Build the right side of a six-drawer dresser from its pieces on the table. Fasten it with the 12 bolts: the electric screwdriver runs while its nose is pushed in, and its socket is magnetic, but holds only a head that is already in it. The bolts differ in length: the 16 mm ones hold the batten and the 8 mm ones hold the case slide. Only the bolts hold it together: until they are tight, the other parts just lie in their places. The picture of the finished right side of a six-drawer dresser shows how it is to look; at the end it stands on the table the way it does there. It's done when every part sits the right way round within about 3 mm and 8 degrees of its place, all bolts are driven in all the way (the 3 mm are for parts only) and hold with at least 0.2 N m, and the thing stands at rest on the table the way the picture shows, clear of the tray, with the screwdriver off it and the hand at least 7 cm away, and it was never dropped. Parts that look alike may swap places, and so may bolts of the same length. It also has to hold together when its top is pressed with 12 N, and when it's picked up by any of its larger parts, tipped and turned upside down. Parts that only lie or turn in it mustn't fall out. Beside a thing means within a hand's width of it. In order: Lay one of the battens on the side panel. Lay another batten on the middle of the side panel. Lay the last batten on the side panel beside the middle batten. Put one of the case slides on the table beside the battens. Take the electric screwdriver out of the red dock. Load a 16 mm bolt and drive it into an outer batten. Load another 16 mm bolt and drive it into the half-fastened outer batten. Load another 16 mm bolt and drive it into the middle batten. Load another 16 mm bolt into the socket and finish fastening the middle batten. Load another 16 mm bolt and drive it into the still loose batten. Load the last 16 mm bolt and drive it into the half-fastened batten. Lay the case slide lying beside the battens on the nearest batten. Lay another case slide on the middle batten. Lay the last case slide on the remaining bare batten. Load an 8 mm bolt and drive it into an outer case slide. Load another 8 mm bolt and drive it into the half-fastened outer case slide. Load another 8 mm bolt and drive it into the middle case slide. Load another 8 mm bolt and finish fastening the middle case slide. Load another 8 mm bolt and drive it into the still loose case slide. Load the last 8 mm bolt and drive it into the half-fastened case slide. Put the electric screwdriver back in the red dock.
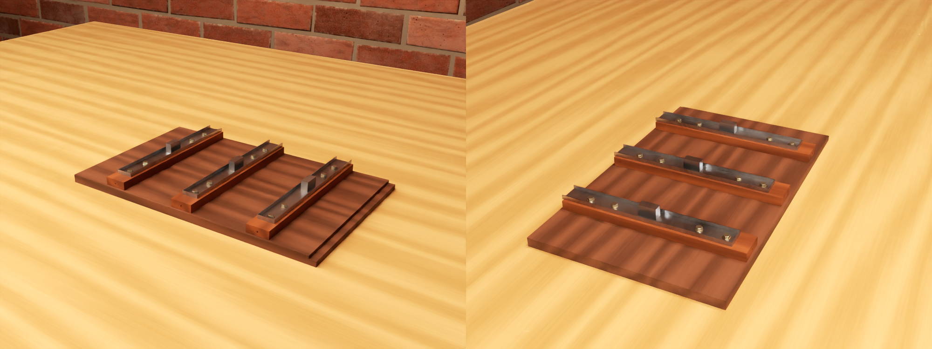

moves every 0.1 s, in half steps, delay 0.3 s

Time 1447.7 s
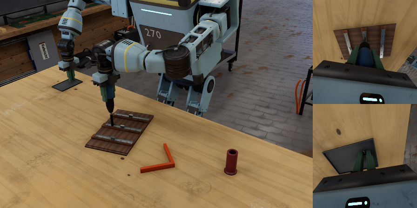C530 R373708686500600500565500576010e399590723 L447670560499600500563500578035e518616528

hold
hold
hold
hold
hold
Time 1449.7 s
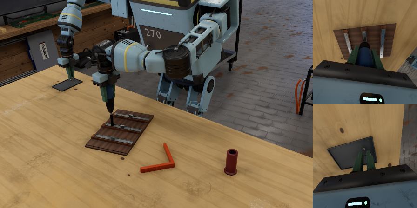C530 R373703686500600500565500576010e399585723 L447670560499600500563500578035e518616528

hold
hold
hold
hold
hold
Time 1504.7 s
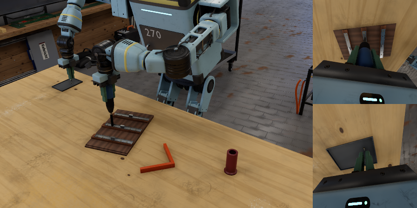C530 R373703686500600500564500576006e399586723 L447670560499600500563500578035e518616528

hold
hold
hold
hold
hold
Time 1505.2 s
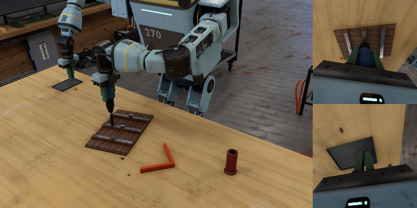C530 R373703686500600500564500576006e399586723 L447670560499600500563500578035e518616528

hold
hold
hold
hold
hold
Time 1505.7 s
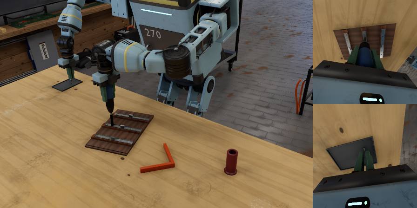C530 R373703686500600500564500576006e399586723 L447670560499600500563500578035e518616528

hold
hold
hold
hold
hold
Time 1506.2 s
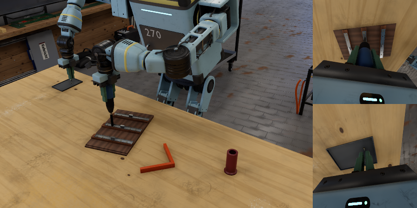C530 R373703686500600500564500576006e399586723 L447670560499600500563500578035e518616528

hold
hold
hold
hold
hold
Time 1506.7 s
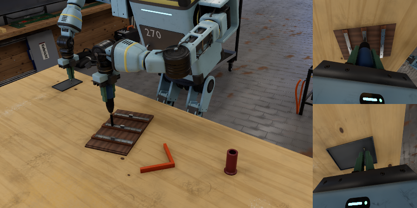C530 R373703686500600500564500576006e399586723 L447670560499600500563500578035e518616528

hold
hold
hold
hold
hold
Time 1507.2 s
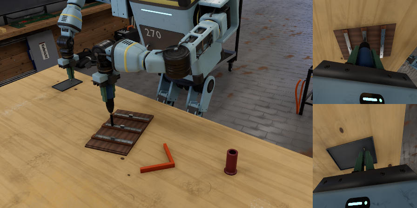C530 R373703686500600500564500576006e399586723 L447670560499600500563500578035e518616528

hold
hold
hold
hold
hold
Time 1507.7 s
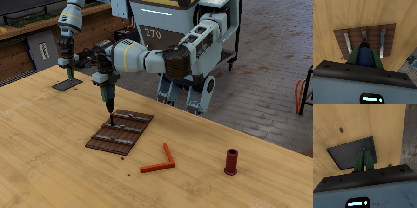C530 R373703686500600500564500576006e399586723 L447670560499600500563500578035e518616528

hold
hold
hold
hold
hold
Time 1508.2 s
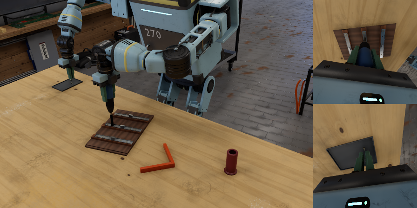C530 R373703686500600500564500576006e399586723 L447670560499600500563500578035e518616528

hold
hold
hold
hold
hold
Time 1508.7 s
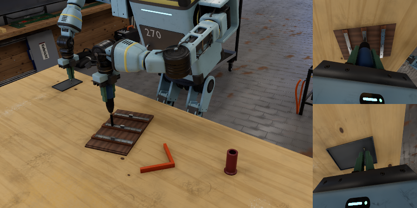C530 R373703686500600500564500576006e399586723 L447670560499600500563500578035e518616528

hold
hold
R500502500
hold
R500506502500502500500
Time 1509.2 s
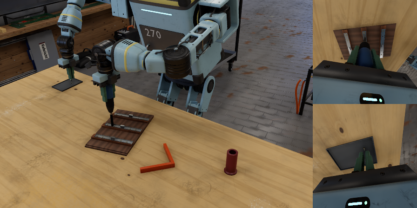C530 R373703686500600500564500576006e399586723 L447670560499600500563500578035e518616528

R500510502
R500512502
R500510502
R500510502
R502508500
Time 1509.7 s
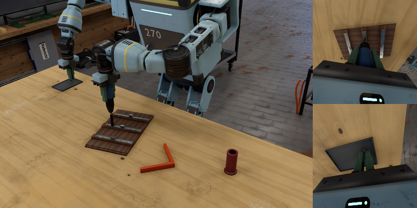C530 R373705686500600500565500576006e399588723 L447670560499600500563500578035e518616528

R502506500
R500506500
hold
R500502500
hold
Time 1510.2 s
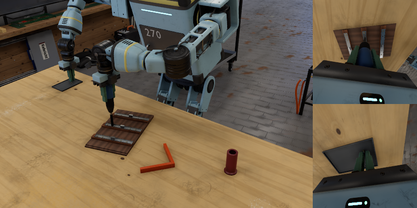C530 R374707686500600500565500576006e399589723 L447670560499600500563500578035e518616528

hold
R500500500
hold
hold
hold
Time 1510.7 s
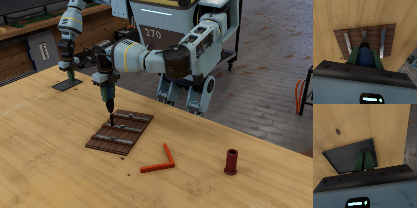C530 R374708686500600500565500576006e399590723 L447670560499600501563500578035e518616528

hold
hold
hold
hold
hold
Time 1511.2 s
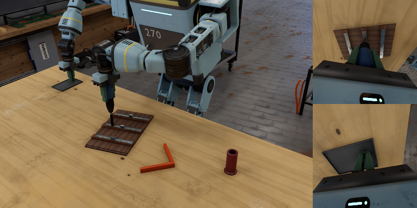C530 R374708686500600500565500576006e399590723 L447670560499600500563500578035e518616528

R500502500
hold
hold
R500502500500500498494
hold
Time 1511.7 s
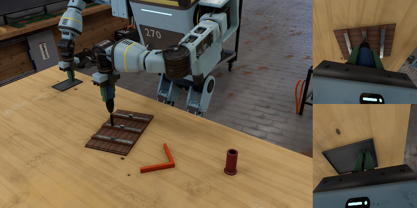C530 R373708686500600500565500576006e399590723 L447670560499600500563500578035e518616528

R500502500500500500500
hold
hold
hold
R500500500
